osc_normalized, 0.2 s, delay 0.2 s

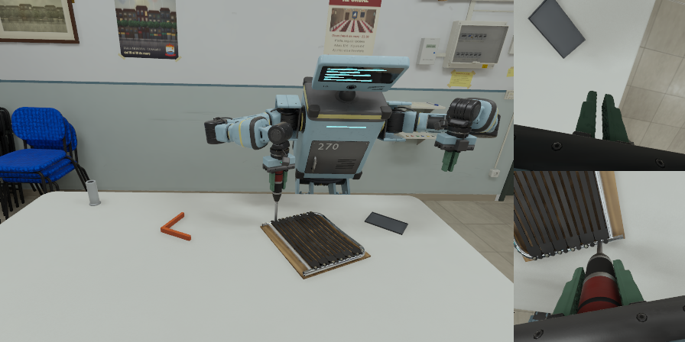R 400 -304 174, 0 0 -100, 39 -92 0, 37. L 437 297 275, 0 0 -100, 0 100 0, 9. Base. Camera 1411 -408 654, -92 2 -38, 1 100 2

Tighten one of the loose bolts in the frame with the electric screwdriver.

[0.000, -0.004, 0.024, 0.000, 0.000, 0.000, 0.51, 0.000, 0.000, 0.000, 0.000, 0.000, 0.000, 0.83, 0.000, 0.000, 0.000]
